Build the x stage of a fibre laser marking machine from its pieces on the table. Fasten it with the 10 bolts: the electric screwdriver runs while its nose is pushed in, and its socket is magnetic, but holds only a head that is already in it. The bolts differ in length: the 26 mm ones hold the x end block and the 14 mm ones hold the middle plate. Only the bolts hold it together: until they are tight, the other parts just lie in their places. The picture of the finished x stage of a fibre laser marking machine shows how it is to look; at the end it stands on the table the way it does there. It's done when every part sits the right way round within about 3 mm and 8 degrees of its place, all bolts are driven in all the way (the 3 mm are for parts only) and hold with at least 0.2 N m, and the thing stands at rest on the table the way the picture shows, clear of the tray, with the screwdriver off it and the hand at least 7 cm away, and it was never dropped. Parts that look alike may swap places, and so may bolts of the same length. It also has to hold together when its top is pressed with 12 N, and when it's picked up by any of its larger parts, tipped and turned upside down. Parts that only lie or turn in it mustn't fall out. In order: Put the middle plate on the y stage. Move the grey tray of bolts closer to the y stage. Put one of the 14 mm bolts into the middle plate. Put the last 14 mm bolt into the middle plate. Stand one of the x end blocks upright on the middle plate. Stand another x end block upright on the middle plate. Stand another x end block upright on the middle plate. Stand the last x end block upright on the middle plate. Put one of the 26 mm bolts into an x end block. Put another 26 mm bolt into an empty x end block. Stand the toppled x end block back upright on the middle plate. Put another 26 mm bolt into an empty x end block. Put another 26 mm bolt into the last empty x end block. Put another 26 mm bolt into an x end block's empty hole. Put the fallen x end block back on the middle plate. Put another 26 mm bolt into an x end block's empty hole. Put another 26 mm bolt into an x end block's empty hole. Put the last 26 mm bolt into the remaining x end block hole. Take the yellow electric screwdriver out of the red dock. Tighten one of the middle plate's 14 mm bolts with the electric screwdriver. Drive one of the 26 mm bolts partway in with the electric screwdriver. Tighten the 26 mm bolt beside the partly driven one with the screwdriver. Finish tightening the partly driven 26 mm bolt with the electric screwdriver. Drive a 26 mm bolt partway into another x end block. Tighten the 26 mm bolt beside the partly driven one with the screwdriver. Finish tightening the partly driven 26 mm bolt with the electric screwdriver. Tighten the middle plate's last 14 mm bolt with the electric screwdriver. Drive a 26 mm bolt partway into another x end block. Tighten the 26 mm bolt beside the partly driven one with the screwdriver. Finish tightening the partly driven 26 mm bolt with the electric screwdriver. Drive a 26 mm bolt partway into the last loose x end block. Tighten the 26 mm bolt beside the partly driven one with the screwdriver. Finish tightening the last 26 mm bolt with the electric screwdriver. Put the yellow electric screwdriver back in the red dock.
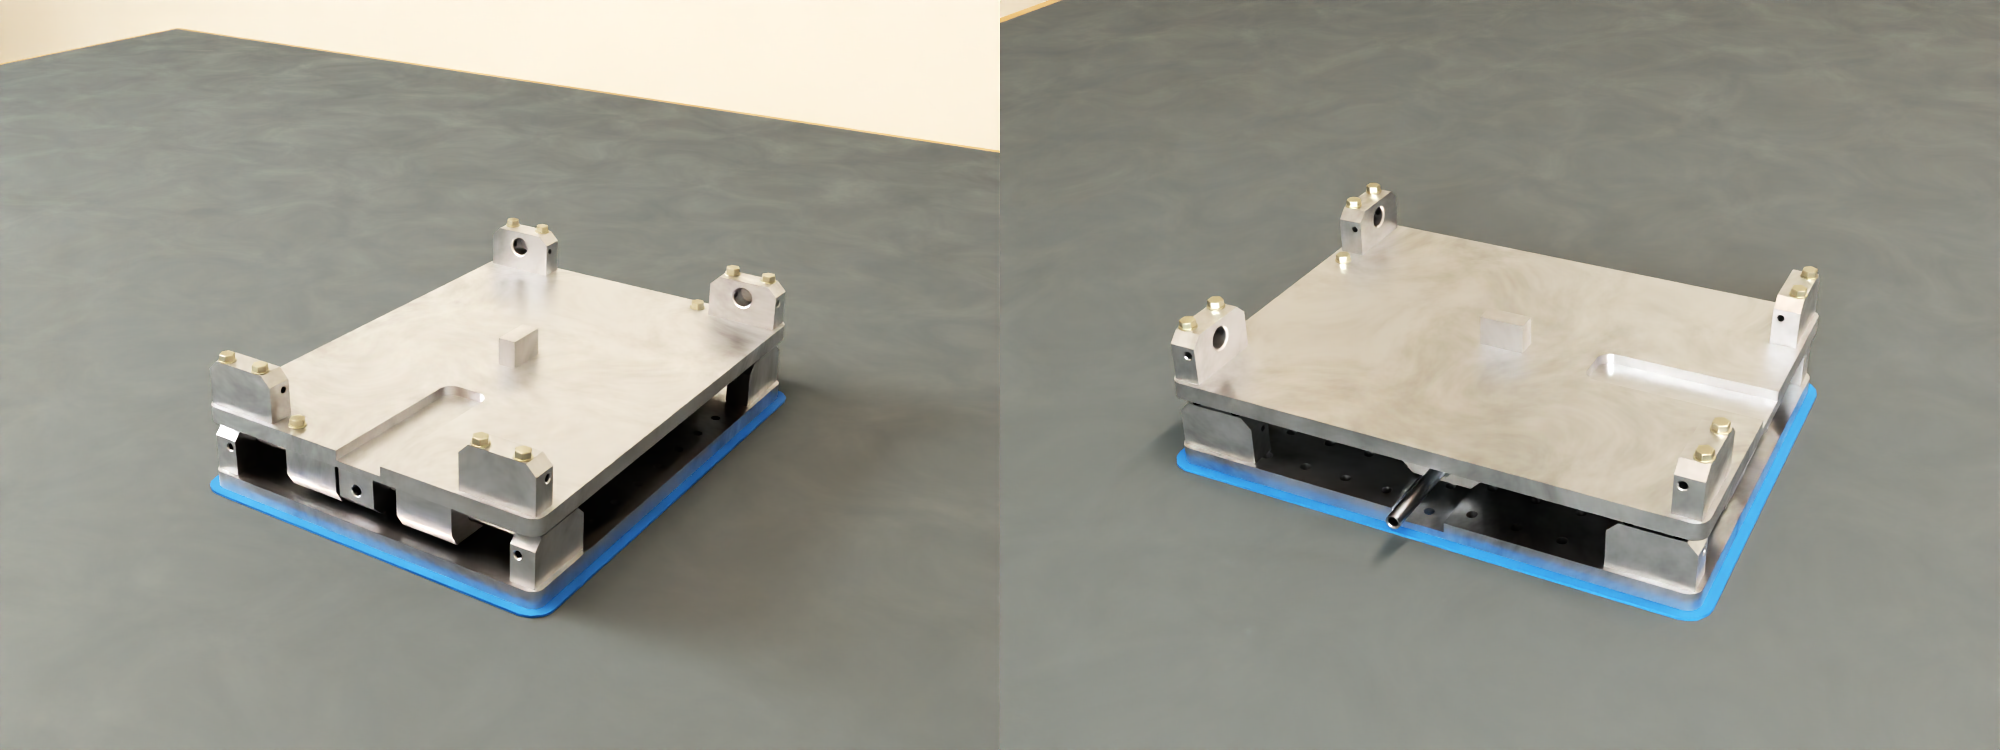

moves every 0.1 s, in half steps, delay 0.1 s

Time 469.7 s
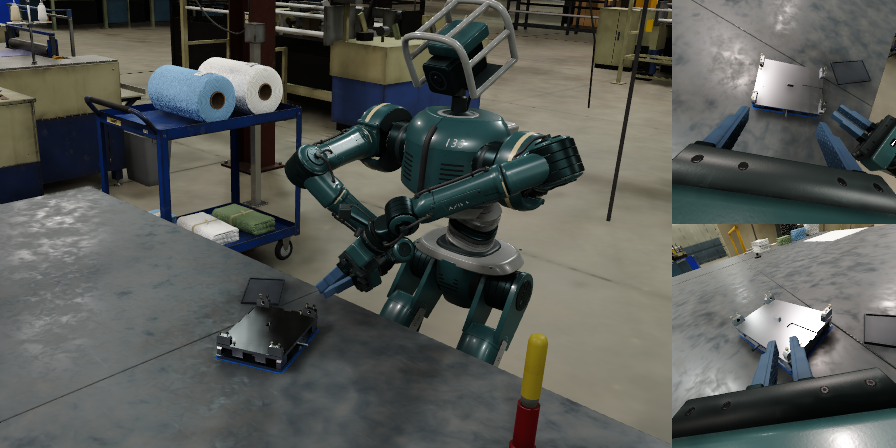C520 R495680627416533457455500589017e485613660 L500653588438574527540500592090e602582569

L500488500
L502474500
L504456498
R500498500500500500504 L508442497
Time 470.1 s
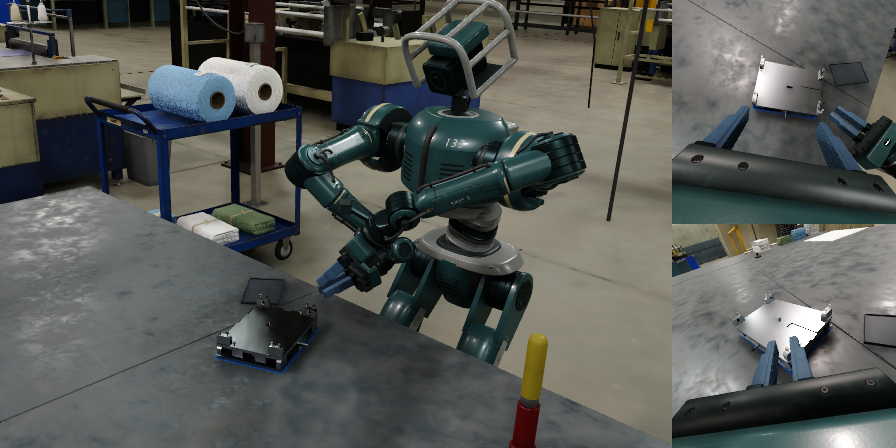C520 R495680627416533457455500589017e485613660 L500649588438574526540500592090e603581570

R502492500502500498500 L525434492
R506482499507500495505 L543436488
R511468493511498487500 L560448482
R518458484518496480508e487438511 L573460477
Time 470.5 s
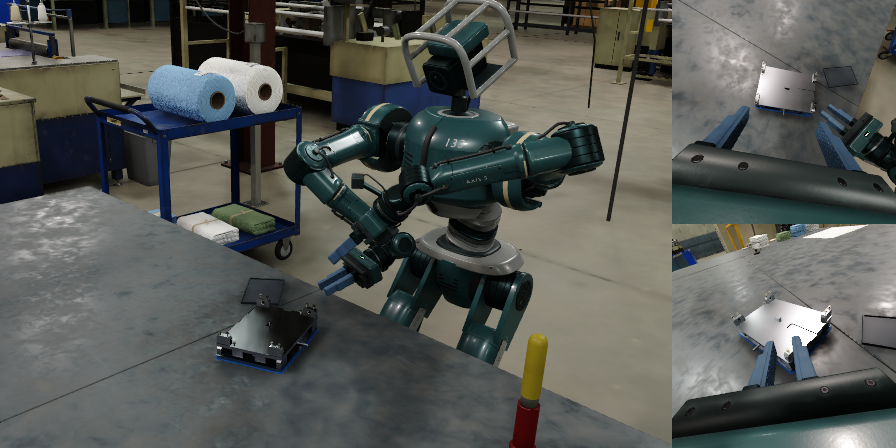C520 R496677627417537458455498589022e484611660 L507635586438574526540500592090e612576571

R525450474525496472500 L579470476e586506507
R531446469530494465508e477434528 L583476476
R538444466530492461500 L585482476
R542440460530490461508 L585476478
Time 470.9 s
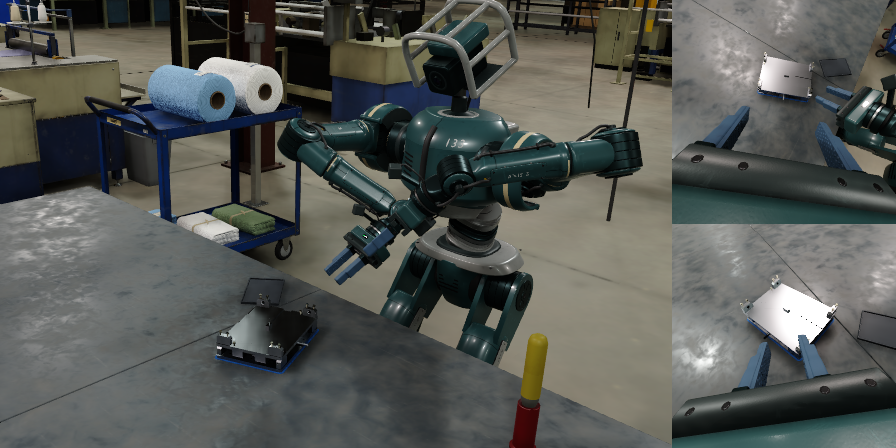C520 R502666622430562465450492586038e480598665 L525629580438574526540500592090e630577572

R544446460530490461500 L589480479
R544446458530488459507 L585480478
R545448456528488459500 L576484480
R545448454526488458504 L562488480
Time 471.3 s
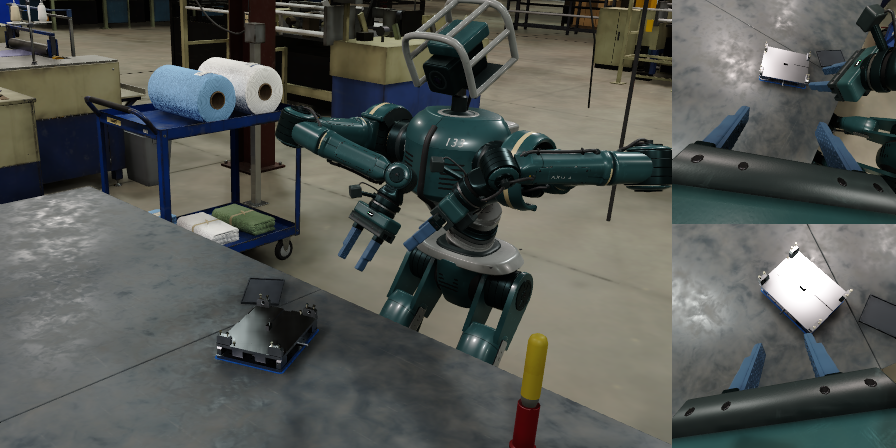C520 R512653613455587478441490580053e477591668 L543624576438574526540500592090e649585576

R549448455526486458500 L544492486
R549450457524486460500 L525496490
R544456462520488464500 L510500497
R537466470515490469500
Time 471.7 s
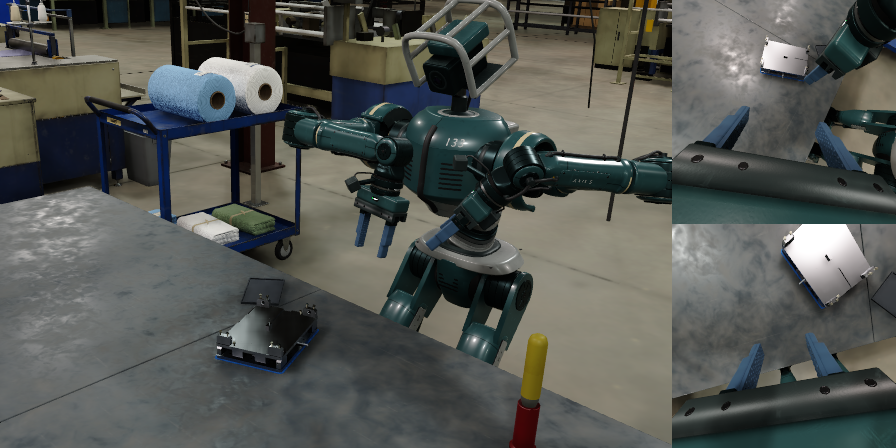C520 R522642603485599493431495572057e481592665 L552623573438574527540500592090e657592579

R524478480510494479500 L500500500
R515486487505496488500
R507494495503498494500
hold
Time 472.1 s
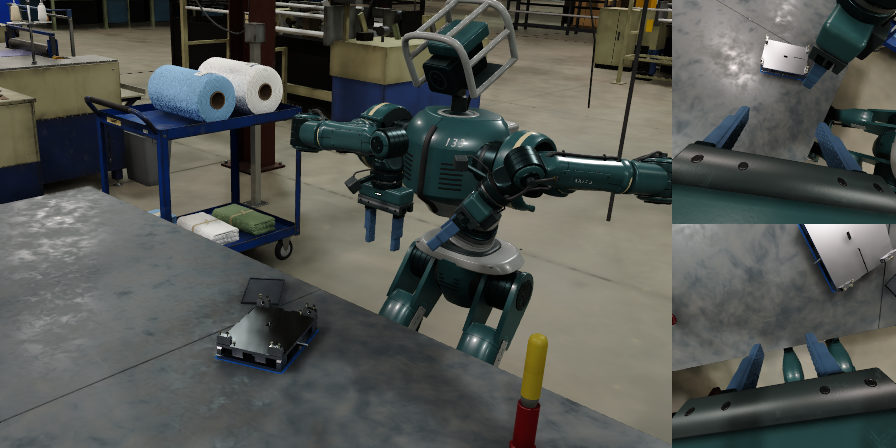C520 R527637599499600500427500569057e486593661 L552623574438574527540500592090e657592579

hold
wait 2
B500501500
B501504500
B501508500
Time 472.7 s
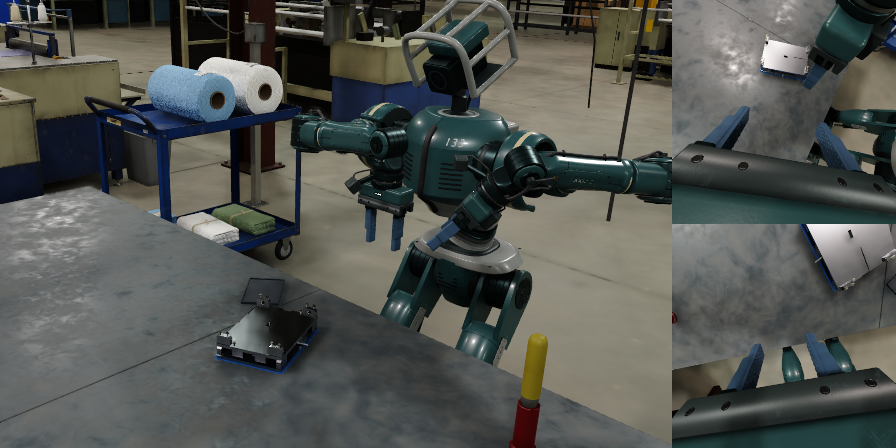C520 R527637599500600500427500569057e486593660 L552623573438574527540500592090e657592579

B501511500
B502514500
B503517500
B503521500
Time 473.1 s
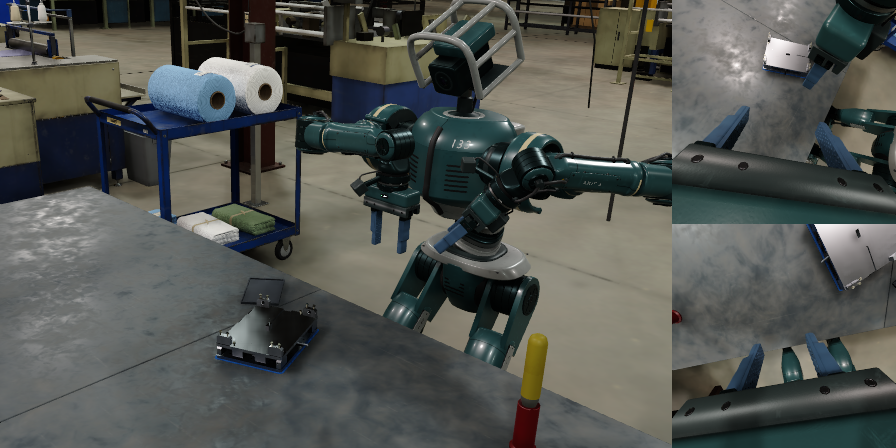C520 R531637595500600500427500569057e489593657 L555623569438574527540500592090e660592576

B503524500
B503526500
B504528500
B504530500
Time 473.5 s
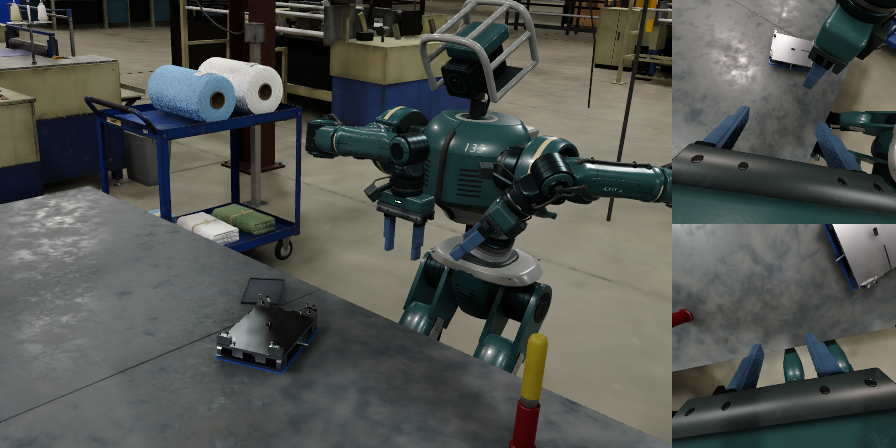C520 R537637587500600500427500569057e495593649 L562623561438574527540500592090e666592568

B504532500
B505534500
B505536500
B505537500
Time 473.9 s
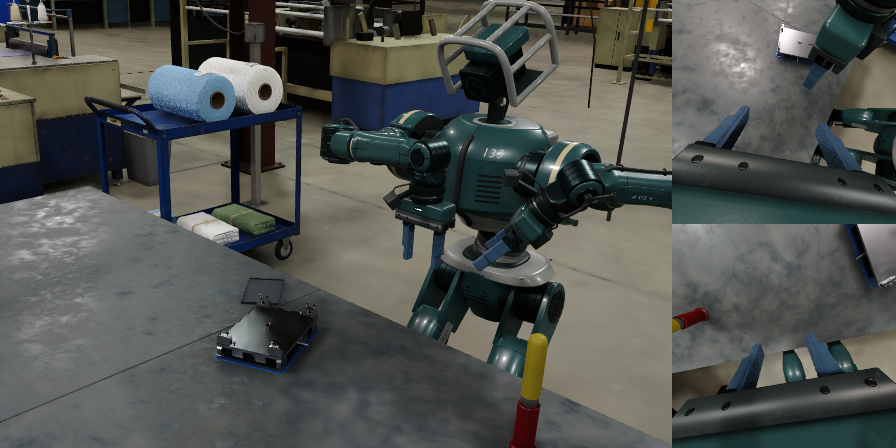C520 R546637575500600500427500569057e504593638 L571623549438574527540500592090e675592557

B505538500
B505539500
B505539500
B505539500
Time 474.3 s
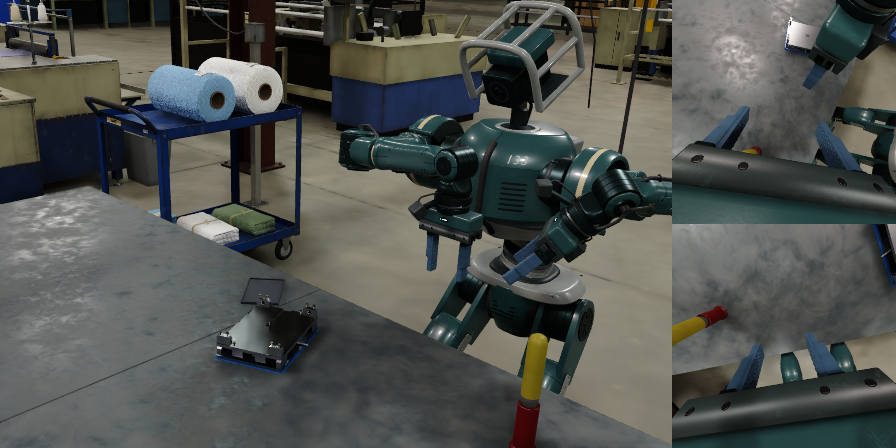C520 R557638562500600500427500569057e514593625 L581623536438574527540500592090e685592544

B506539500
B506538500
B505537500
B504536500
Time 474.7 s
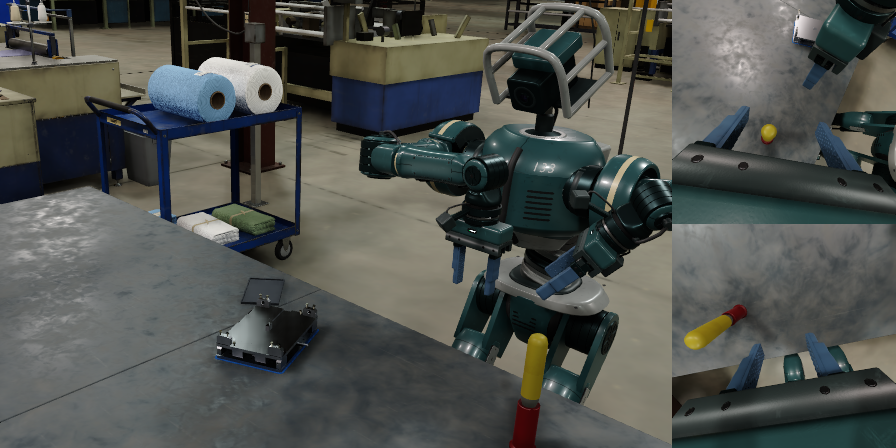C520 R567638548500600500427500569057e524593611 L591623522438574527540500592090e695592530

B504535500
B505533500
B505531500
B504529500
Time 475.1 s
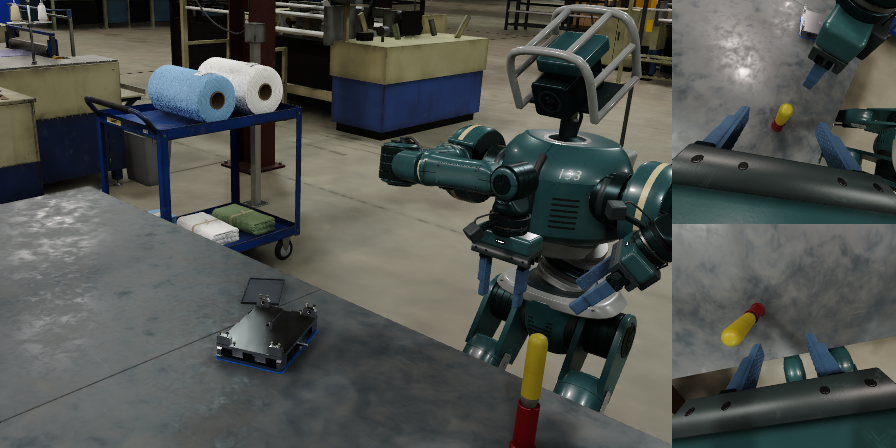C520 R577637537500600500427500569057e534593599 L601623511438574527540500592090e705592518

B503527500
B503524500
B503521500
B503518500
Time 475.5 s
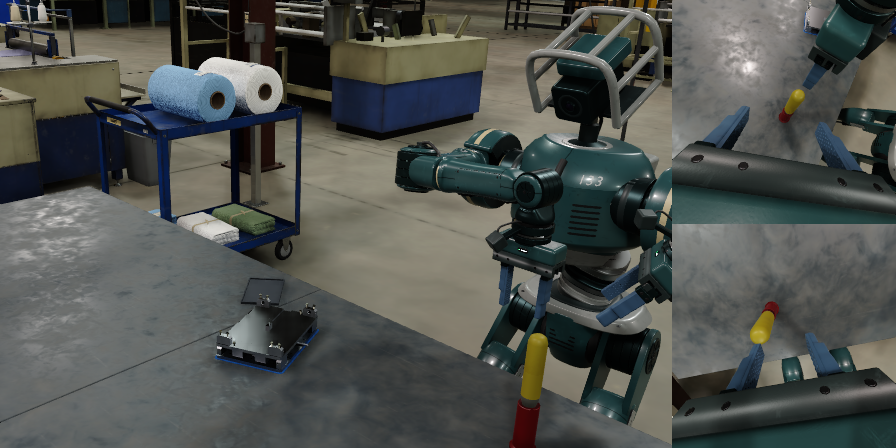C520 R584637528500600500427500569057e541593590 L608623502438574527540500592090e712592509

B502515500
B501512500
B501509500
B501505500
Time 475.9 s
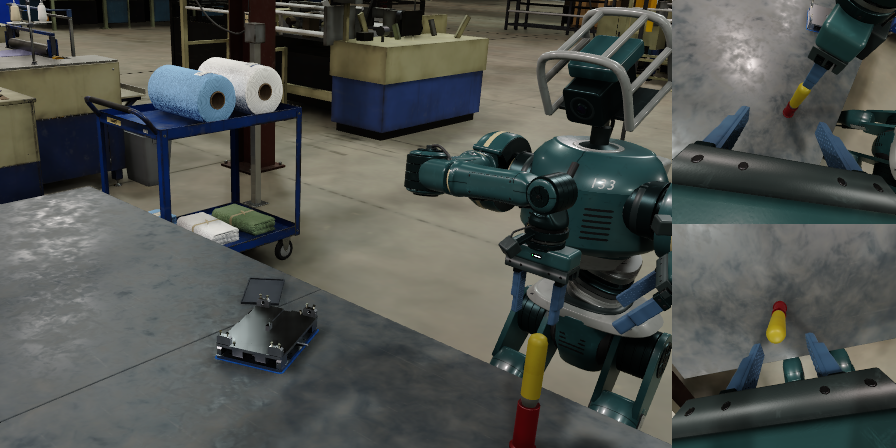C520 R588637523500600500427500569057e546593584 L612623497438574527540500592090e717592503

hold
hold
hold
hold
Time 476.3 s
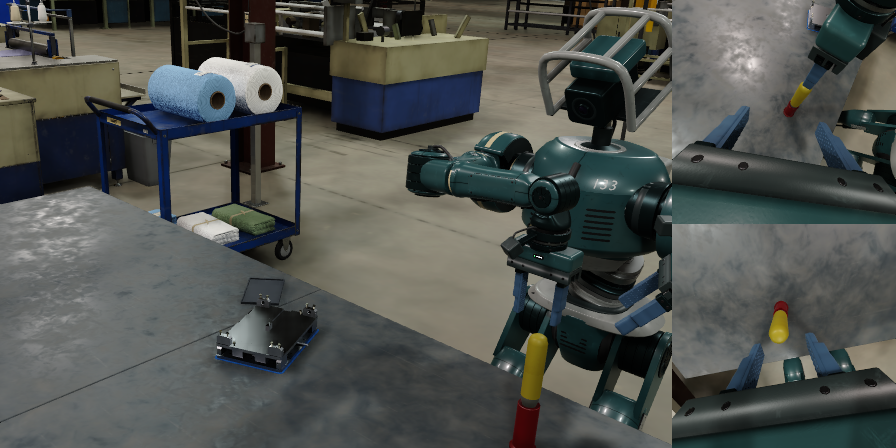C520 R588637522500600500427500569057e546593583 L612623496438574527540500592090e717592502

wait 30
R502502500
R504504498
R506506497
R507510495
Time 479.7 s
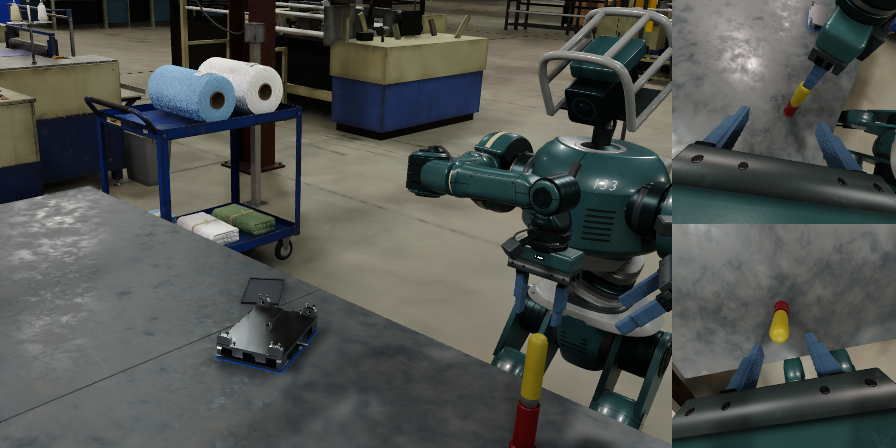C520 R588638522500600500427500569057e547593583 L612623496438574527540500592090e717592502

R507512495
R507512495
R504510496
hold
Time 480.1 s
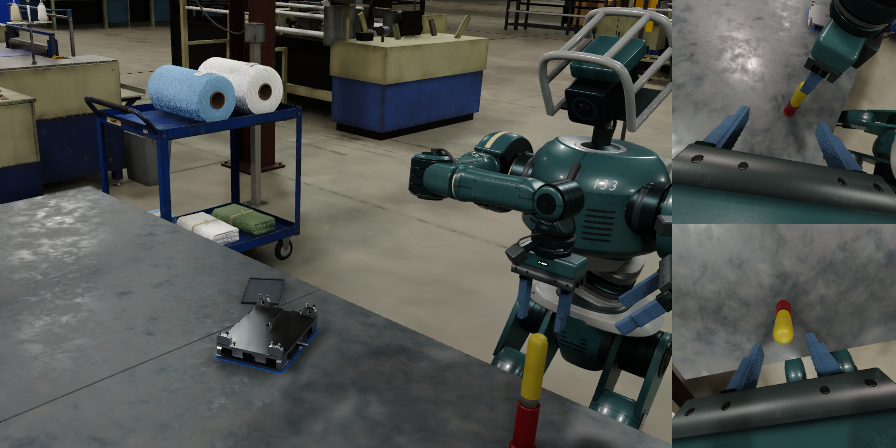C520 R590640521500600500427500569057e548594582 L612623496438574527540500592090e717592502

hold
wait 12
R500502500
R500510500
R498522500
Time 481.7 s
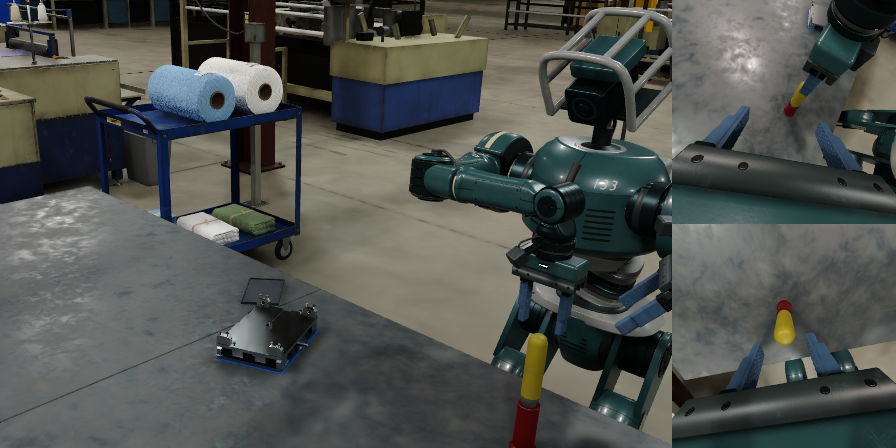C520 R590641521500600500427500569057e548594582 L612623496438574527540500592090e717592502

R498536500
R498546500500500500496
R498552500
R498554500500500500492
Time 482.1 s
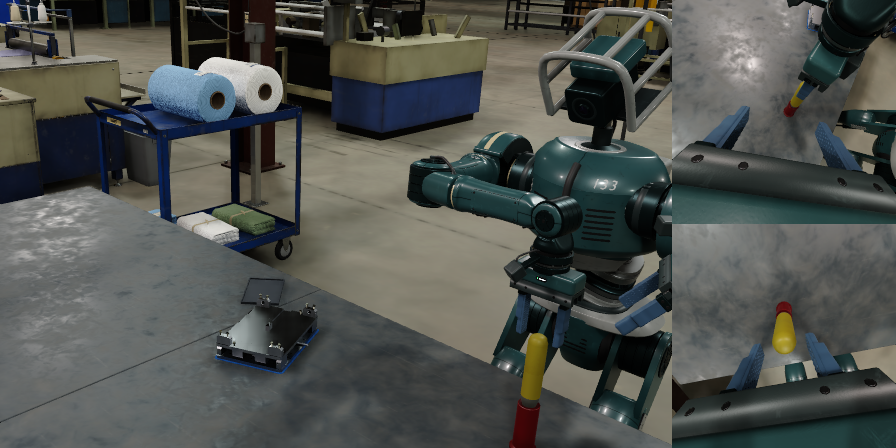C520 R590648521500600500427500568056e547598582 L612623496438574527540500592090e717592502

R500550500
R500544500500500500497
R502534498
R502524498
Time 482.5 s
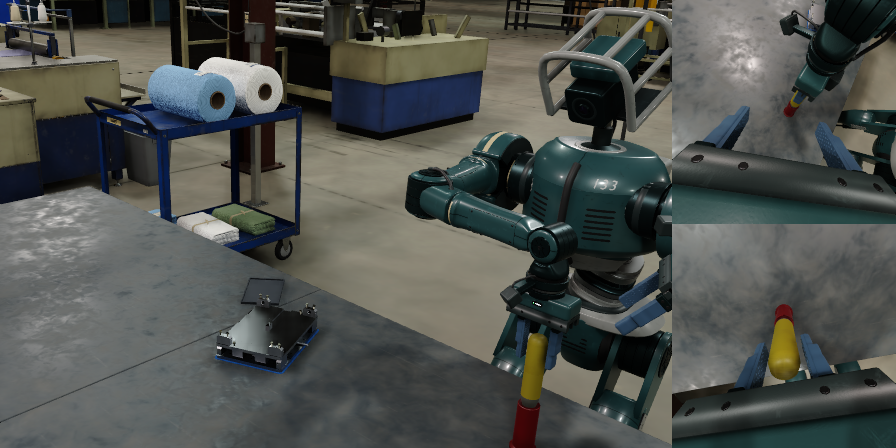C520 R590659521500600500427500568045e547604581 L612623496438574527540500592090e717592502

R502514500
R500508500
hold
R500500500500500500503
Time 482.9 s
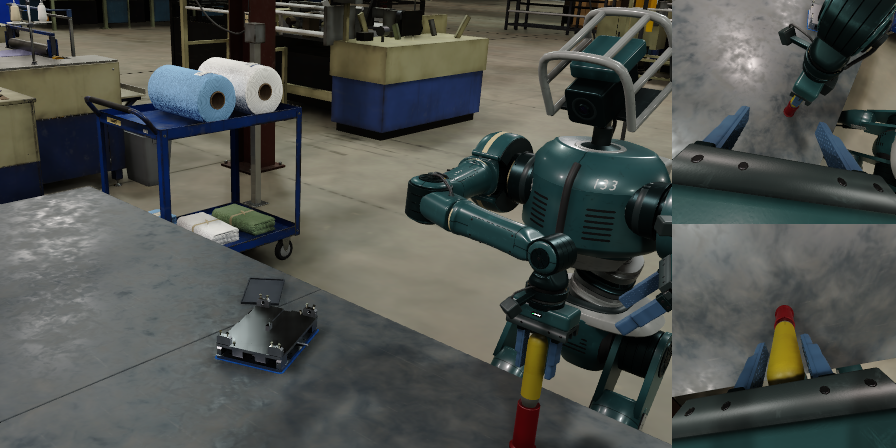C520 R590663521500600500427500568045e547606581 L612623496438574527540500592090e717592502

R500500502500500500460
R500500500500500500460
R500500500500500500460
R500500500500500500461
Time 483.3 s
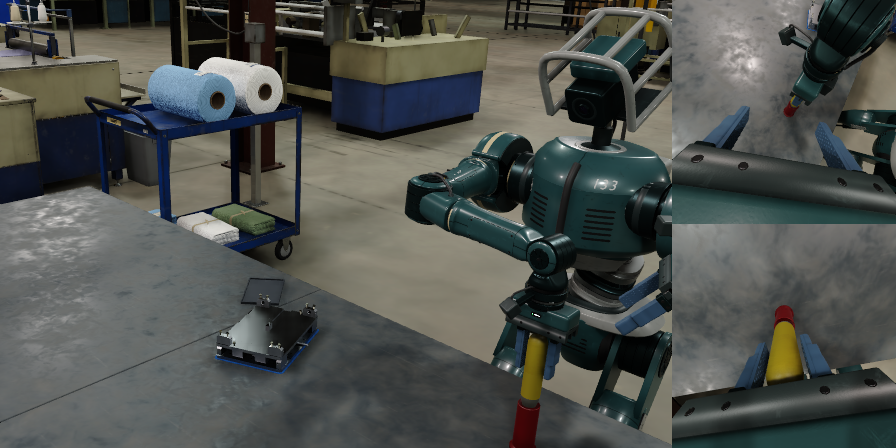C520 R590663521500600500427500568039e547606581 L612623496438574527540500592090e717592502

hold
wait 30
R500498500
R500494500
R500488500
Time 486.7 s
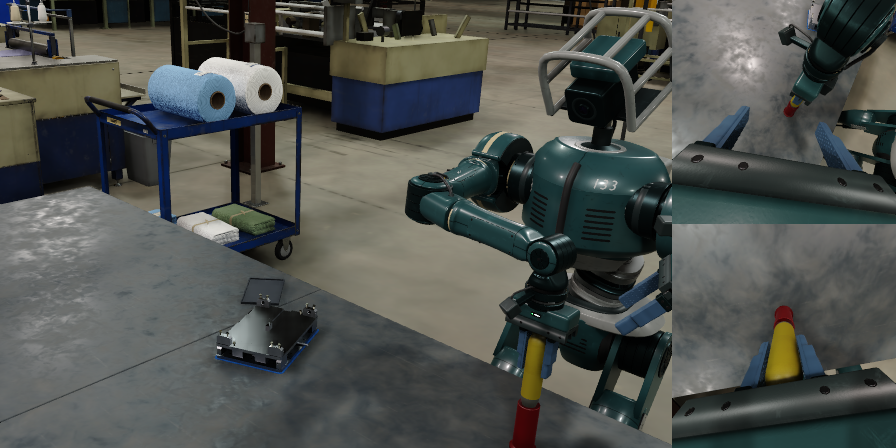C520 R590663521500600500427500568034e547606581 L612623496438574527540500592090e717592502

R500478500
R498468500
R498458500
R498448500
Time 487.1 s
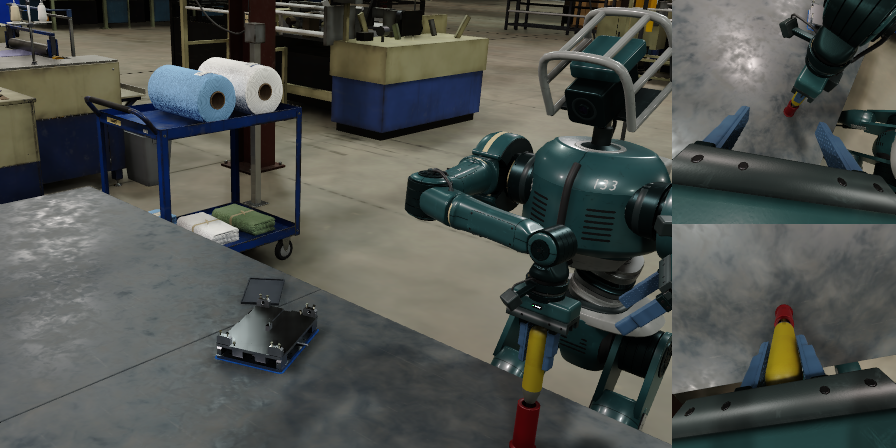C520 R590658521500600500427500568034e547604581 L612623496438574527540500592090e717592502

R500440500
R500432498
R500428498
R500428500
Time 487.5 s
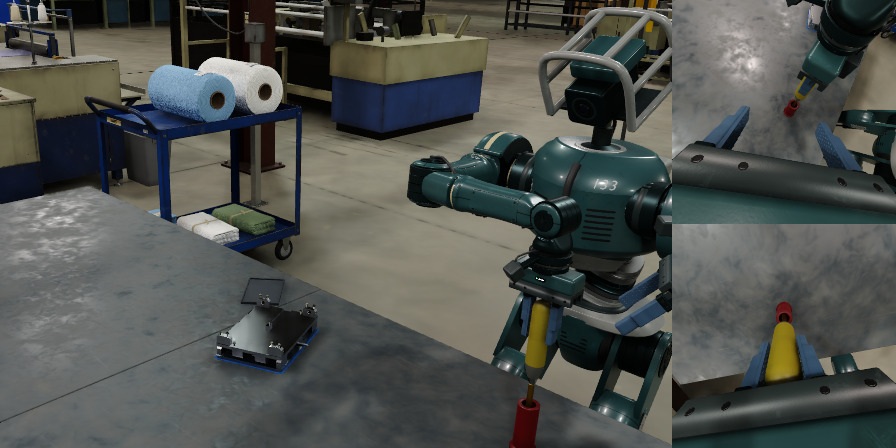C520 R589645520500600500427500568034e547597582 L612623496438574527540500592090e717592502

R502434502
R502444502
R502456500
R500468498
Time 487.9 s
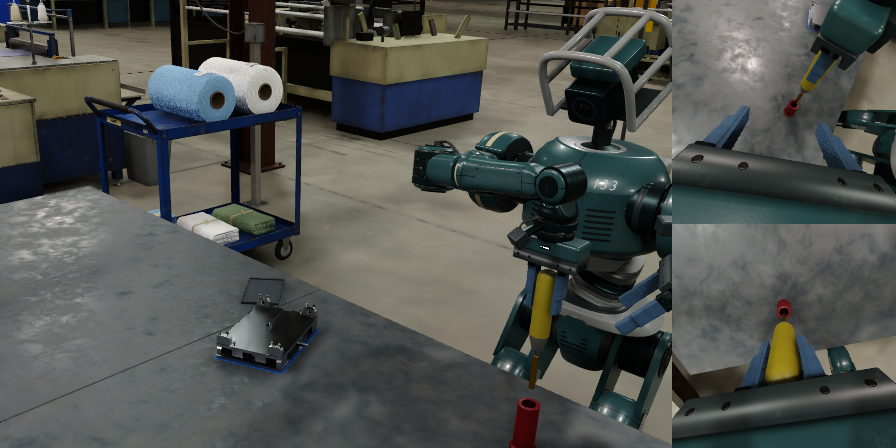C520 R590632521500600500427500568034e549590582 L612623496438574527540500592090e717592502

R500480498
R500488500
hold
hold
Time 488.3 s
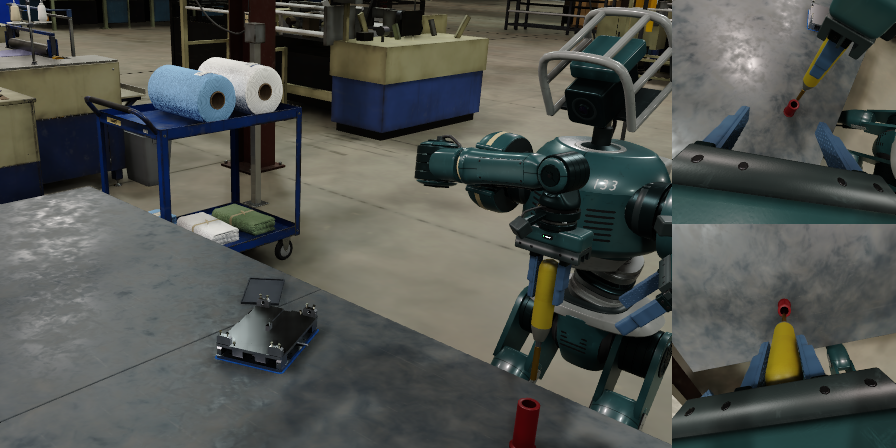C520 R590628521500600500427500568034e550588582 L612623496438574527540500592090e717592502

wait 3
B500497500
B500491500
B500485500
R498496504 B500480500
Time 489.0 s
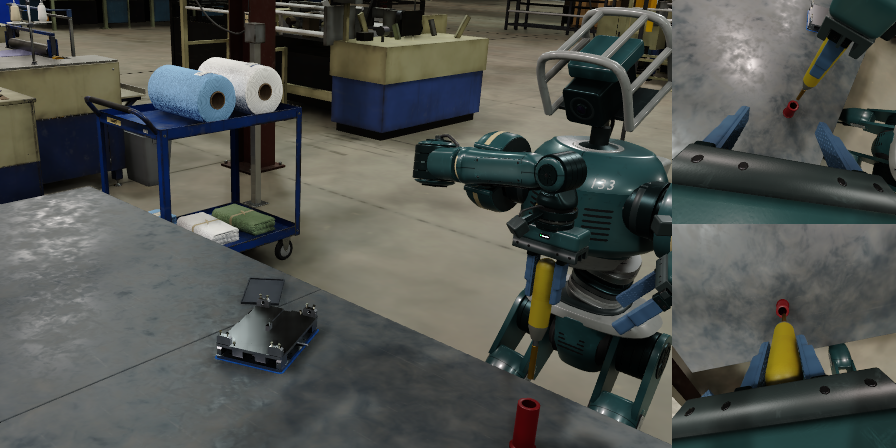C520 R588628522500600500427500568034e549588583 L611623498438574527540500592090e716592503

B500475500
B501471500
B501468500
B501466499
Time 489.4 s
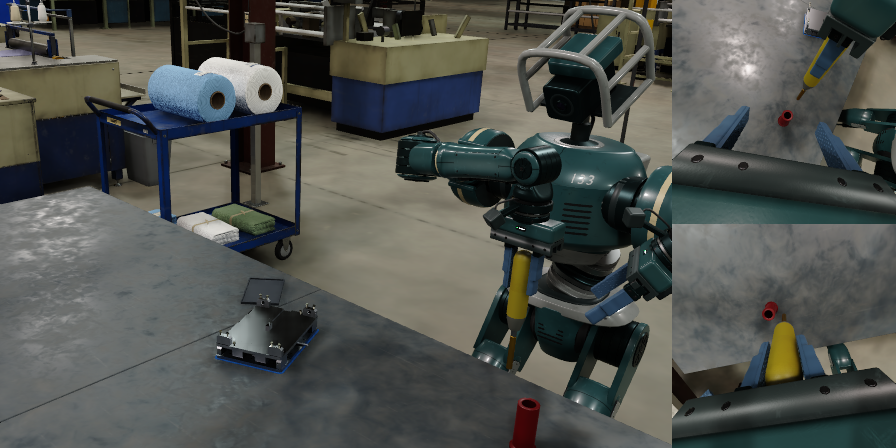C520 R580628530500600500427500568034e541588590 L602623506438574527540500592090e709592510

B500465499
B500465500
B500465500
B501466500
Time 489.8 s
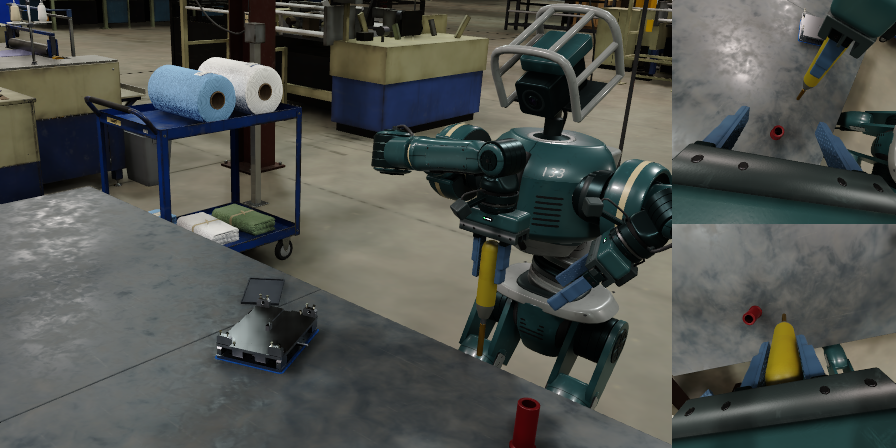C520 R568628541500600500427500569034e530588601 L591623516438574527540500592090e698592521

B501469500
B500473500
R502498498 B500477500
B500481500
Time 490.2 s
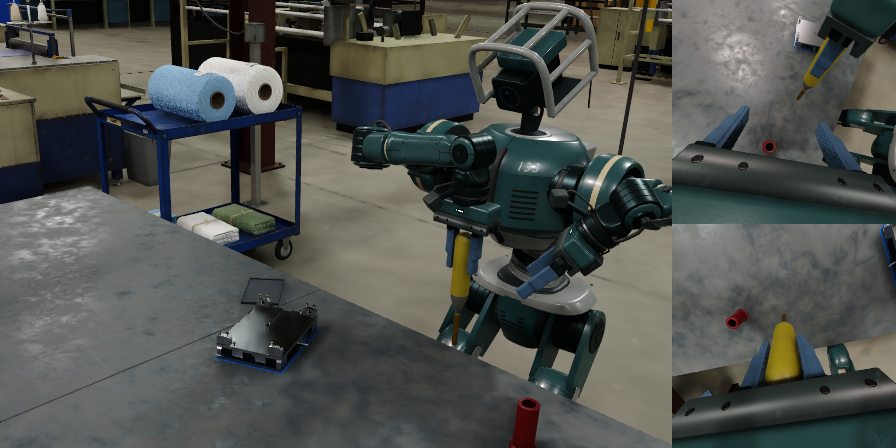C520 R559628550500600500427500569034e520588610 L581623525439574527540500592090e688592530

B500487500
B500493500
hold
hold
